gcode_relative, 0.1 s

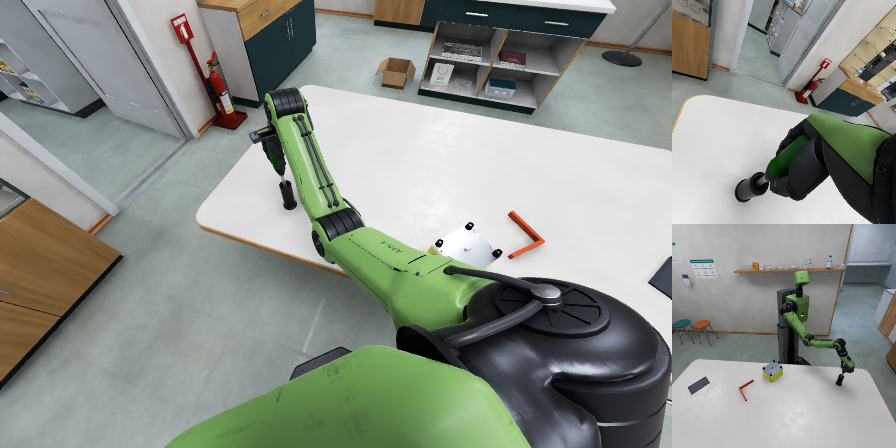R 682 -76 951, -7 -3 -100, 97 24 -8, 28, tips 15 23 124, 24 66 126, 5 66 125, -10 43 56. Base. Head -22 56. Camera 117 -27 1435, 52 -21 -83, -38 -93 0

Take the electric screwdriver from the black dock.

G91 G1 X-2.6 Y-0.4 Z16.3 A0.5 B-1.1 C-0.4 S13.0
